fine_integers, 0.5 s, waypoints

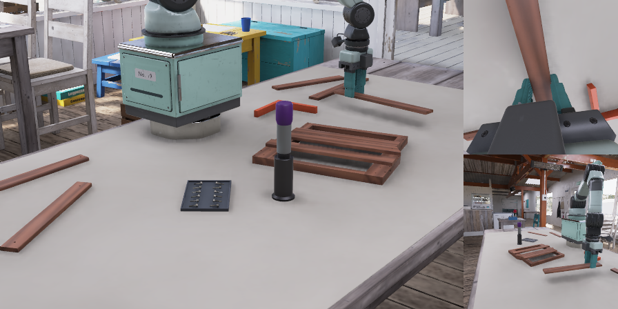R 257 434 54, 0 0 -100, -11 -99 0, 34. Camera 1287 -1265 583, -62 70 -34, 75 66 -1
25730,43391,5430,31352,-1760,-69,3441

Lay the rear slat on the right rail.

32279,33582,7087,29551,-10615,-22,2445
